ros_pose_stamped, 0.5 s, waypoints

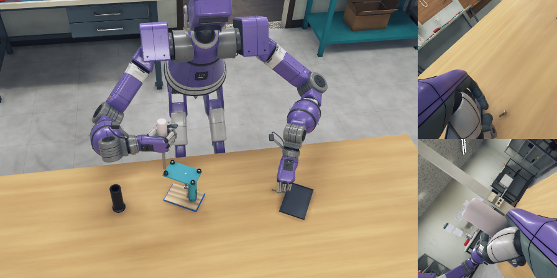R 454 -156 331, -67 74 3, 74 67 2, 0, tips 35 63 103, 20 37 69, 6 36 68, -9 32 63. L 534 226 24, 3 -2 -100, -93 37 -3, 2, tips 18 -34 107, 18 -60 108, 6 -43 74, -10 -40 66. Base. Camera 1502 -246 1362, -68 13 -72, 17 99 3
right_pose: {position: {x: 0.4536, y: -0.1555, z: 0.3307}, orientation: {x: -0.274, y: -0.640, z: -0.299, w: 0.653}}
right_gripper: {position: 0.0000}
right_thumb: {thumb_x: 0.0350, thumb_y: 0.0632, thumb_z: 0.1031}
right_index: {index_x: 0.0199, index_y: 0.0369, index_z: 0.0690}
right_middle: {middle_x: 0.0056, middle_y: 0.0360, middle_z: 0.0683}
right_ring: {ring_x: -0.0092, ring_y: 0.0324, ring_z: 0.0627}
left_pose: {position: {x: 0.5342, y: 0.2261, z: 0.0238}, orientation: {x: -0.560, y: 0.828, z: -0.014, w: 0.007}}
left_gripper: {position: 0.0020}
left_thumb: {thumb_x: 0.0177, thumb_y: -0.0343, thumb_z: 0.1065}
left_index: {index_x: 0.0184, index_y: -0.0595, index_z: 0.1080}
left_middle: {middle_x: 0.0062, middle_y: -0.0432, middle_z: 0.0742}
left_ring: {ring_x: -0.0102, ring_y: -0.0403, ring_z: 0.0659}
base: {forward: 0.0000, left: 0.0000, turn_left: 0.000}

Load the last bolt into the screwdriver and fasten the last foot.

right_pose: {position: {x: 0.4525, y: -0.1560, z: 0.3306}, orientation: {x: -0.274, y: -0.642, z: -0.298, w: 0.651}}
right_thumb: {thumb_x: 0.0341, thumb_y: 0.0655, thumb_z: 0.1019}
right_index: {index_x: 0.0218, index_y: 0.0458, index_z: 0.0572}
right_middle: {middle_x: 0.0058, middle_y: 0.0459, middle_z: 0.0574}
right_ring: {ring_x: -0.0103, ring_y: 0.0414, ring_z: 0.0557}
left_pose: {position: {x: 0.5339, y: 0.2242, z: 0.0198}, orientation: {x: -0.561, y: 0.828, z: -0.013, w: 0.009}}
left_gripper: {position: 0.0024}
left_thumb: {thumb_x: 0.0177, thumb_y: -0.0344, thumb_z: 0.1065}
left_index: {index_x: 0.0181, index_y: -0.0584, index_z: 0.1066}
left_middle: {middle_x: 0.0061, middle_y: -0.0431, middle_z: 0.0742}
left_ring: {ring_x: -0.0102, ring_y: -0.0403, ring_z: 0.0660}
base: {forward: -0.0002, left: -0.0004, turn_left: 0.000}
